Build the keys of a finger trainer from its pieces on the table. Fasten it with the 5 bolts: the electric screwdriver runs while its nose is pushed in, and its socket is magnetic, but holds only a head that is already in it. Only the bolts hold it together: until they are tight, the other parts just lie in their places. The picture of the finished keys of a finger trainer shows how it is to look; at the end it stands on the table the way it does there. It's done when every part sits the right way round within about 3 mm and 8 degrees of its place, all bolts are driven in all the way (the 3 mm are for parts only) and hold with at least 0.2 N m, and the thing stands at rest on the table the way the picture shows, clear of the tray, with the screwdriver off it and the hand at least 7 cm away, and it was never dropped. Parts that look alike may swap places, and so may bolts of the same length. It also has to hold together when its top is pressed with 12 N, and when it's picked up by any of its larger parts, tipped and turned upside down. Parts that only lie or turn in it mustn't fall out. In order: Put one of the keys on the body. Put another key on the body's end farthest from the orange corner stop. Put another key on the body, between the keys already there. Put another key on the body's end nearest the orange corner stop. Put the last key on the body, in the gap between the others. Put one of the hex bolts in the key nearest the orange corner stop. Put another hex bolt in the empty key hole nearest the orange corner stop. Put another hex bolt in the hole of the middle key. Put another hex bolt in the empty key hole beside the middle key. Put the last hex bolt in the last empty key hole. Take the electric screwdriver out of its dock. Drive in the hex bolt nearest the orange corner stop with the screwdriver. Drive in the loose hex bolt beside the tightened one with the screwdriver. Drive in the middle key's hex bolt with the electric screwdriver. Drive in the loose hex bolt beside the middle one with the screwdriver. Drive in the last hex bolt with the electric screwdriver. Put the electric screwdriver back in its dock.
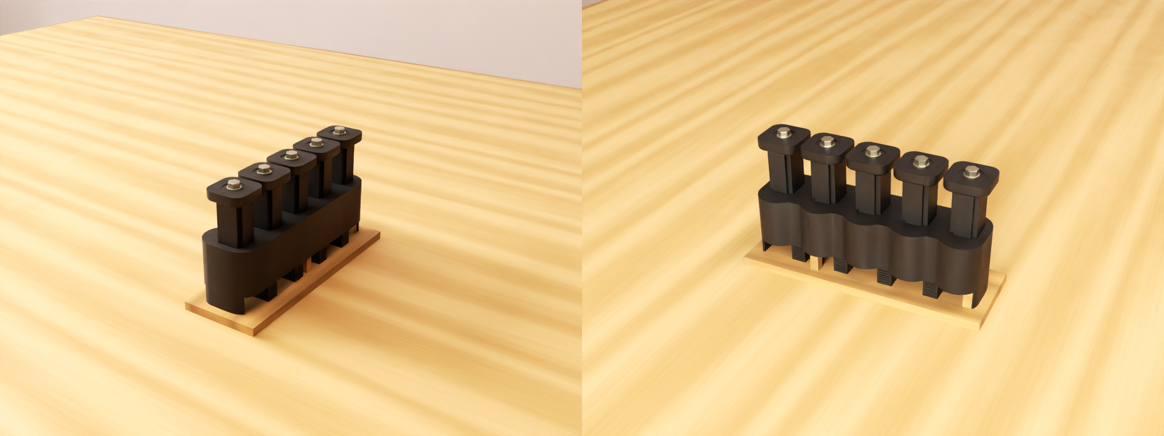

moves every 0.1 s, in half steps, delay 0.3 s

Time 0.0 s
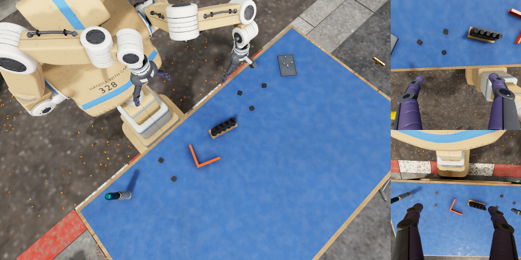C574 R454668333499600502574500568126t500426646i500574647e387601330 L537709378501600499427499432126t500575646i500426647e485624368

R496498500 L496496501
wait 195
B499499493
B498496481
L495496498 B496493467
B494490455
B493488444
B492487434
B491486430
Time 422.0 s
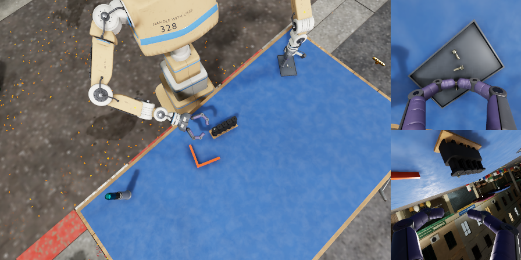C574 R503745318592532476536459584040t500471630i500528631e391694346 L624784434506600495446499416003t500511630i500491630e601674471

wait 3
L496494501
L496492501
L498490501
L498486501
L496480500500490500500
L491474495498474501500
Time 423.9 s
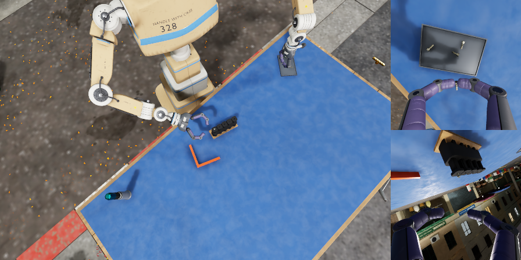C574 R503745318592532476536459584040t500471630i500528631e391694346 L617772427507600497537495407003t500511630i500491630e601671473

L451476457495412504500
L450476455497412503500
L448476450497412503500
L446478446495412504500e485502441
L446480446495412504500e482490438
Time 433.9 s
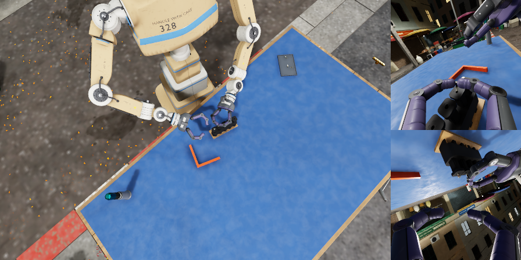C574 R503745318592532476536459584040t500471630i500528631e391694346 L518758328461510408414531540002t500510630i500492630e556718438

L499498503
L499498503
hold
L501498502
L501500502501500504500
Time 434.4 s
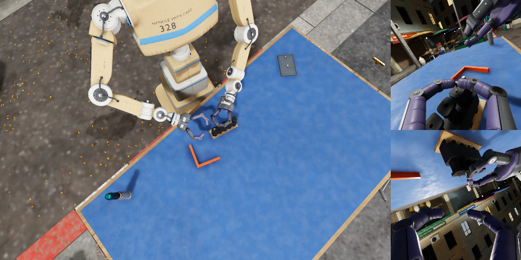C574 R503745318592532476536459584040t500471630i500528631e391694346 L518759328462508408413531538002t500510630i500492630e553719438

L501498502504500509500
L501496504499500498500
hold
hold
Lt500498500
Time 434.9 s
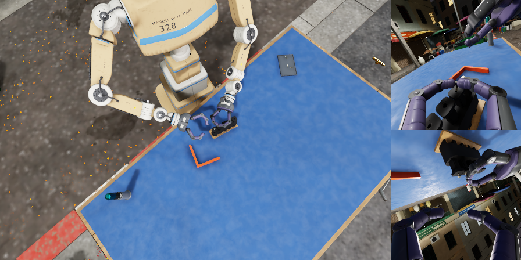C574 R503745318592532476536459584040t500471630i500528631e391694346 L518759328462508408412529538002t500510630i500492630e553719438

L499496503
hold
Li500503498
hold
hold
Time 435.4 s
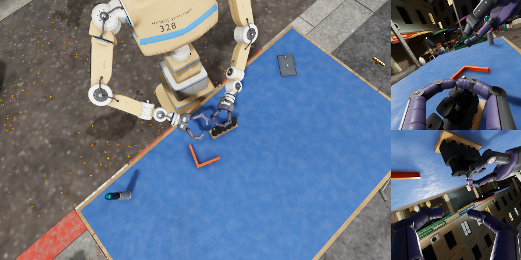C574 R503745318592532476536459584040t500471630i500528631e391694346 L518759328462508408413531538001t500509630i500492630e553719438

hold
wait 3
Lt500498499
hold
hold
hold
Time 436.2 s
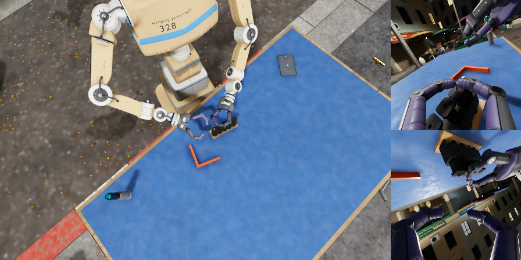C574 R503745318592532476536459584040t500471630i500528631e391694346 L518759328462508408413531538001t500509630i500492630e553719438

hold
hold
Li500503499
hold
hold
Li500504498
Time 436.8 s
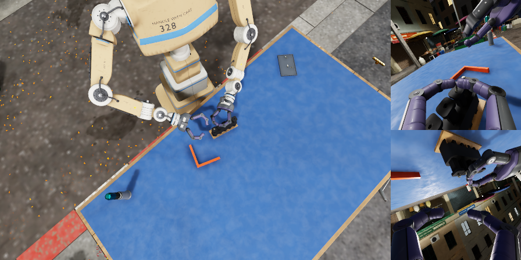C574 R503745318592532476536459584040t500471630i500528631e391694346 L518759328462508408413531538000t500509630i500492630e553719438

hold
hold
hold
hold
hold
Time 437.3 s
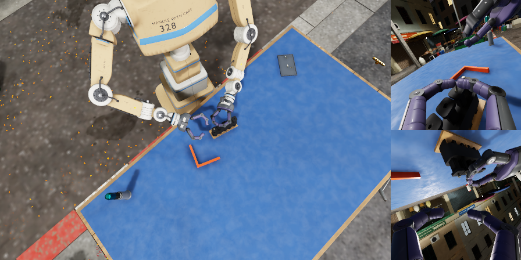C574 R503745318592532476536459584040t500471630i500528631e391694346 L518759328462508408413531538000t500509630i500492630e553719438

hold
hold
hold
hold
hold
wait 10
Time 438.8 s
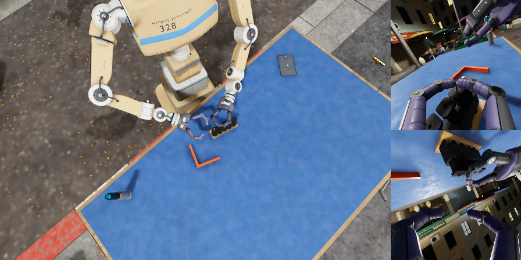C574 R503745318592532476536459584040t500471630i500528631e391694346 L518759328462508408413531538000t500509630i500492630e553719438

hold
hold
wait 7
Lt500498499
hold
hold
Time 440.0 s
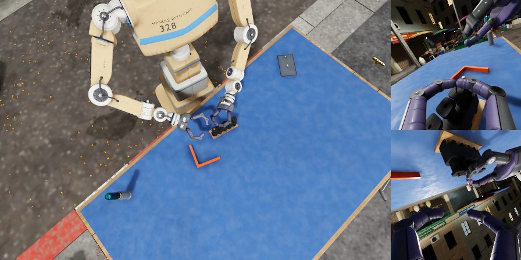C574 R503745318592532476536459584040t500471630i500528631e391694346 L518759328462508408413531538000t500509630i500493630e553719438

hold
Li500503499
hold
hold
hold
hold
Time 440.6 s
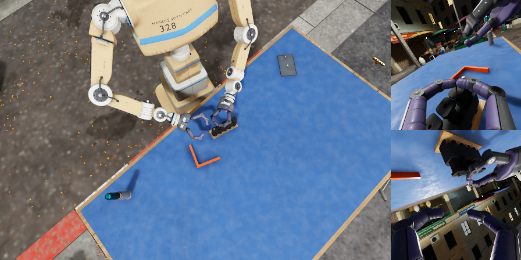C574 R503745318592532476536459584040t500471630i500528631e391694346 L518759328462508408413531538000t500509630i500493630e553719438

L501494504
L501492504498498501500
L501492504495496504500
L501494504493496505500
L501496504491494506500
L501496504493494503500
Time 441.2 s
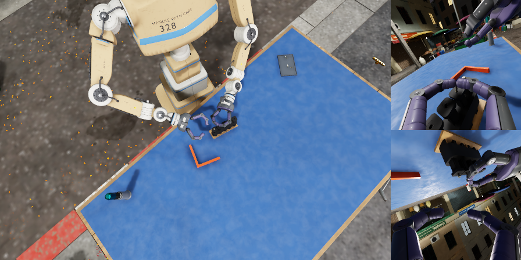C574 R503745318592532476536459584040t500471630i500528631e391694346 L518759328463507407413531538000t500509630i500493631e553719438

L501498504496496501500t500498499
L501498502500500500500t500498499i500503498
Li500502499
Li500502499
hold
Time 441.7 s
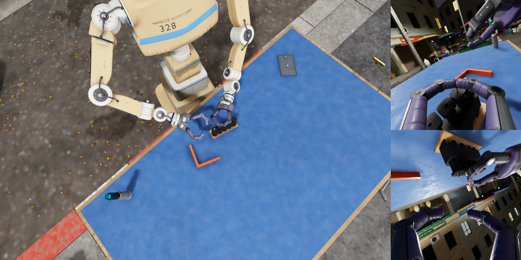C574 R503745318592532476536459584040t500471630i500528631e391694346 L518758328467501406410530532000t500508630i500494630e549721438

hold
hold
hold
hold
hold
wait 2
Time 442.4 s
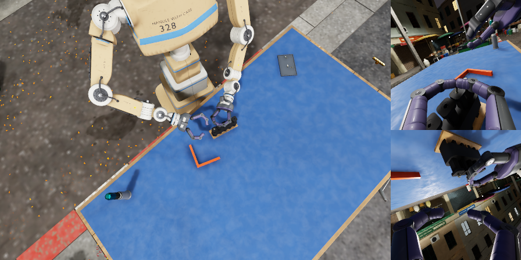C574 R503745318592532476536459584040t500471630i500528631e391694346 L518758328466502406410530533000t500507629i500495630e549721438

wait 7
Lt500498499
hold
hold
Li500502499
hold
hold
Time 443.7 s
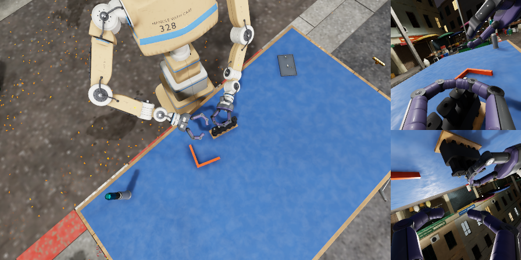C574 R503745318592532476536459584040t500471630i500528631e391694346 L518758328466502406410530533000t500507629i500495630e549721438

hold
hold
hold
hold
hold
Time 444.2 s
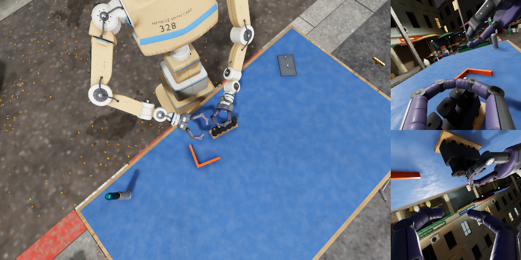C574 R503745318592532476536459584040t500471630i500528631e391694346 L518758328466502406410530533000t500507629i500495630e549721438

hold
hold
hold
hold
hold
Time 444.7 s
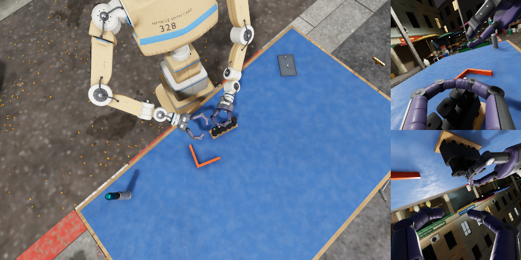C574 R503745318592532476536459584040t500471630i500528631e391694346 L518758328466502406410530533000t500507629i500495630e549721438

hold
hold
hold
hold
hold
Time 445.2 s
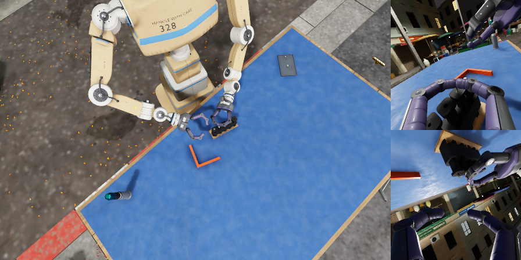C574 R503745318592532476536459584040t500471630i500528631e391694346 L518758328466502406410530533000t500507629i500495630e549721438

hold
hold
hold
hold
hold
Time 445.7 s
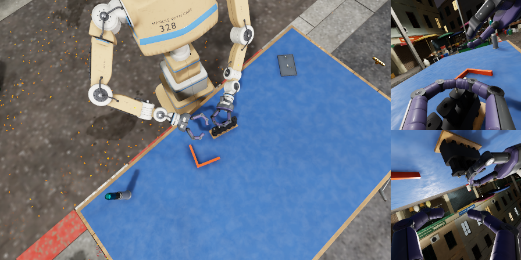C574 R503745318592532476536459584040t500471630i500528631e391694346 L518758328466502406410530533000t500507629i500495630e549721438

hold
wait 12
L501496504498500501500
hold
hold
hold
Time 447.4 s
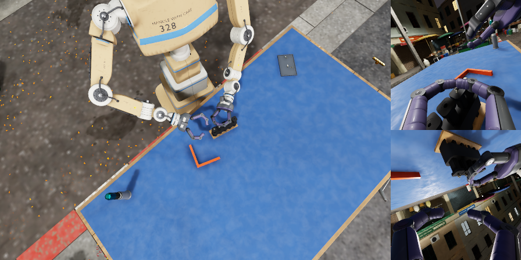C574 R503745318592532476536459584040t500471630i500528631e391694346 L518758328466501406410530533000t500507629i500495630e549721438

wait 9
Lt500501500i500500499
Lt500505501i500495501
Lt500508501i500491501
Li500491501
hold
hold
hold
hold
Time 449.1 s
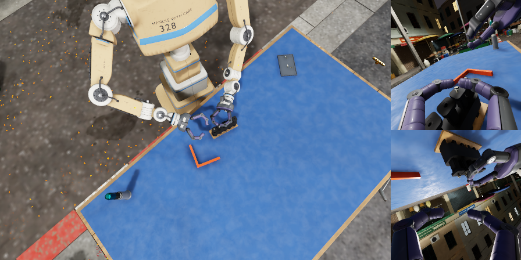C574 R503745318592532476536459584040t500471630i500528631e391694346 L518758328466501406410530533009t500514630i500488630e548721438

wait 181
L500492506
L502488510
L503482518500500494500
L500472528499500487500
L499464541500502474500
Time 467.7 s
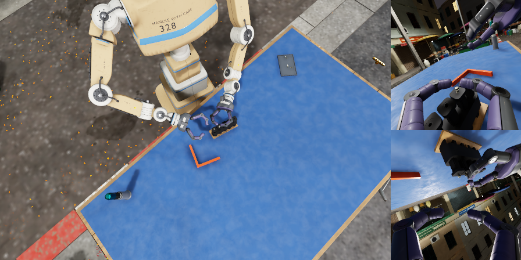C574 R503745318592532476536459584040t500471630i500528631e391694346 L518758328466501406410530533013t500515630i500486630e549721439

L502460553500504461500
L506462564501506448500
L512464573501508437500
L522470577501512431500e582444532
L532476575501516431500
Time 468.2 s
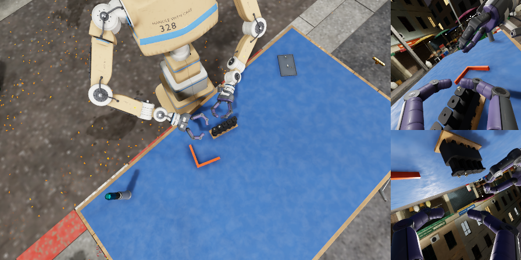C574 R503745318592532476536459584040t500471630i500528631e391694346 L519750338466510406420550534013t500515630i500486630e564718446

L542482574502520430500
L547486574502522430500
L549488575501524433500
L555492579504526434500
L563498578505530436500e544426551
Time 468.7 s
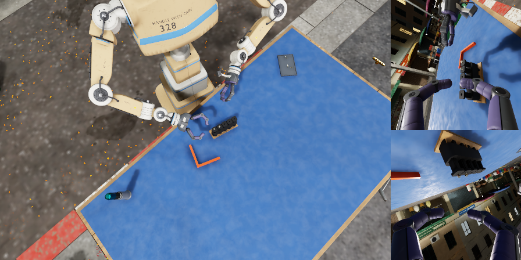C574 R503745318592532476536459584040t500471630i500528631e391694346 L527745358468533411470586542013t500515630i500486630e585704457

L567502577505532438500
L569506576507532441500
L571508577507534441500
L570508573508536445500
L574508572508540445500
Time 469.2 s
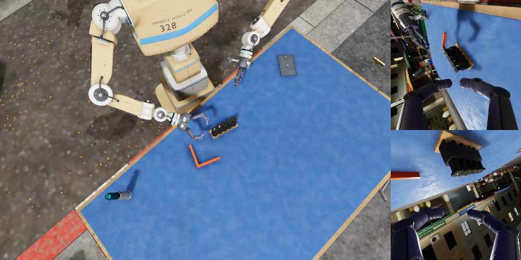C574 R503745318592532476536459584040t500471630i500528631e391694346 L544745380473554420535583544013t500515630i500486630e598686472

L577510569509542447500
L580514567511542451500
L583514564511544452500
L585514563511546452500
L582516560513546456500
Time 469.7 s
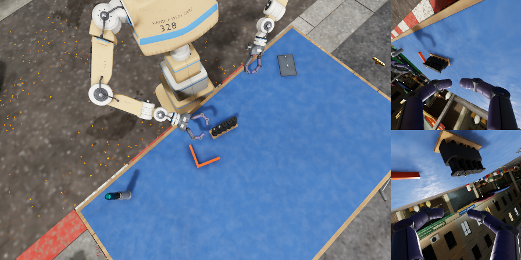C574 R503745318592532476536459584040t500471630i500528631e391694346 L564749400479571433582550527013t500515630i500486630e600673490

L580520556515548455500
L580522554515550457500
L582524554516552459500
L579524548518554463500
L580526544518558463500
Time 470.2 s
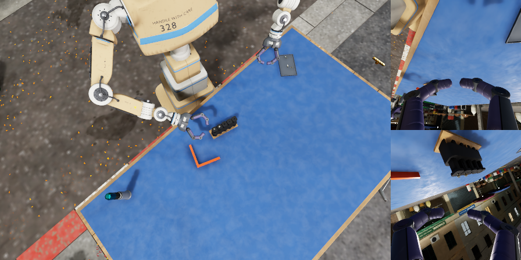C574 R503745318592532476536459584040t500471630i500528631e391694346 L585754415485584448599513493013t500515630i500486630e598667500

L578526538518560465500e511500463
L575526532519562467500
L573526522522562470500
L567530517524562473500
L564530509523564476500
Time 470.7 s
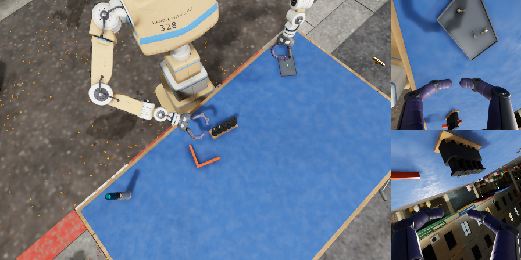C574 R503745318592532476536459584040t500471630i500528631e392694346 L607761428494594466581485444013t500515630i500486630e599667497

L560532504523562478500e508510417
L555538493522560480500
L551538482521556483500
L537538479517542489500
L526538483512530491500
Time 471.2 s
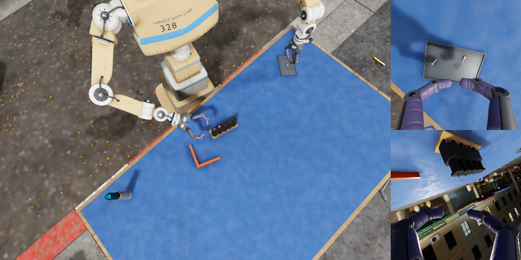C574 R503745318592532476536459584040t500471630i500528631e391694346 L626770432502599488531488406013t500515630i500485630e602669480

L515530488506518493500
L504520494503508497500
L499512498501502497500
L499508498
hold
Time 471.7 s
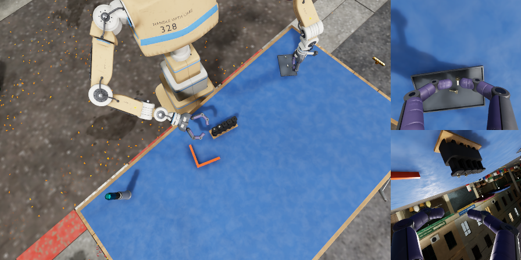C574 R503745318592532476536459584040t500471630i500528631e391695346 L636781428508600499495500400013t500515630i500486630e599677460

hold
hold
hold
hold
hold
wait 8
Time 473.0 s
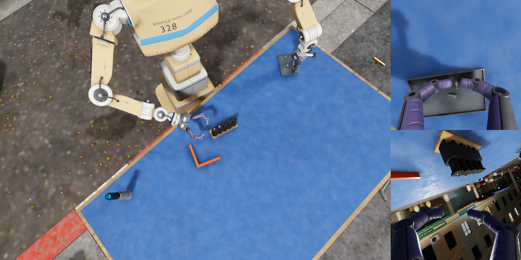C574 R503745318592532476536459584040t500471630i500528631e391695346 L637784427509600500494500400013t500515630i500486630e598679457

hold
hold
hold
hold
hold
hold
hold
hold
hold
hold
hold
hold
hold
hold
hold
hold
hold
hold
hold
hold
hold
hold
hold
hold
hold
hold
hold
hold
hold
hold
hold
L496496501
L494498502
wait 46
L496496501
L496498500
hold
hold
hold
hold
hold
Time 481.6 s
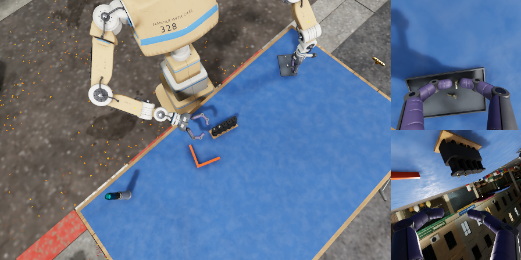C574 R503745318592532476536459584040t500471630i500528631e391695346 L636784427509600500494500400013t500515630i500486630e598679457

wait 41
Lt500494500i500505500
hold
hold
Lt500501500i500501500
L496496501t500500498i500503498
Lt500499498
Li500503498
hold
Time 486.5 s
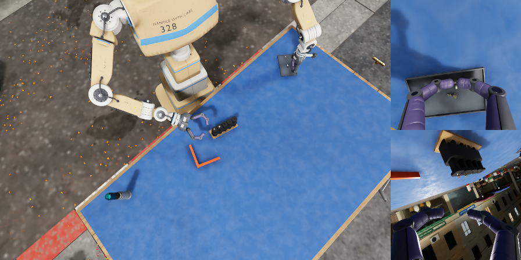C574 R503745318592532476536459584040t500471630i500528631e391695346 L636784427509600500494500400005t500511630i500489631e598679457

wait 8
Lt500499500
hold
hold
hold
hold
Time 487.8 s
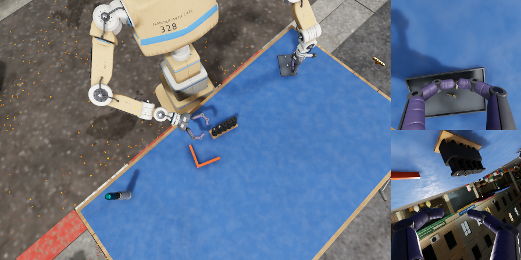C574 R503745318592532476536459584040t500471630i500528631e391695346 L636784427509600500494500400004t500510629i500490630e598679457

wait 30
Li500501500
Lt500501500i500499500
Lt500503500i500497500
Lt500504500i500496500
hold
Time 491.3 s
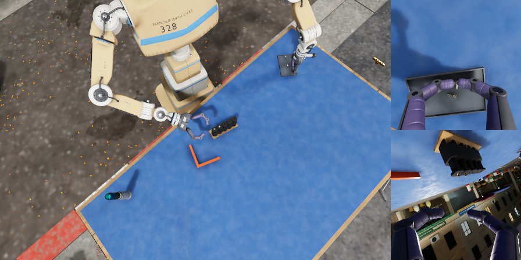C574 R503745318592532476536459584040t500471630i500528631e391695346 L636784427509600500494500400004t500510629i500490630e598679457

Lt500502500
hold
Lt500501501i500499501
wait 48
L496496501500492500500
L496496501498480501500
L496496501498476501500
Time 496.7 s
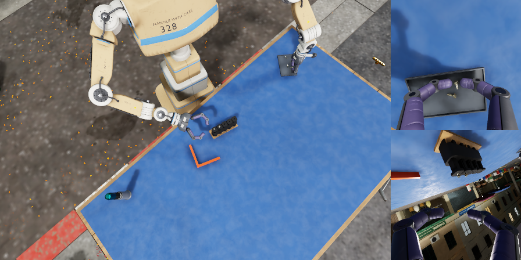C574 R503745318592532476536459584040t500471630i500528631e391695346 L636784427509600500494500400013t500515630i500485631e598679457

L495496504498480501500
L494496502498486501500
hold
hold
hold
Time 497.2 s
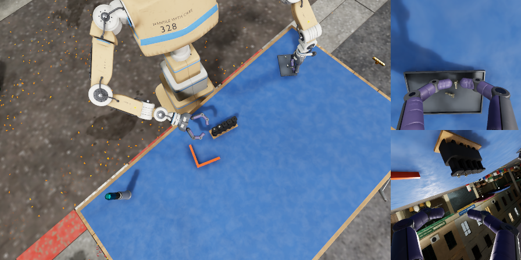C574 R503745318592532476536459584040t500471630i500528631e391695346 L636784427508600500509499400013t500515630i500485631e598680458

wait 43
L498496501
hold
hold
hold
hold
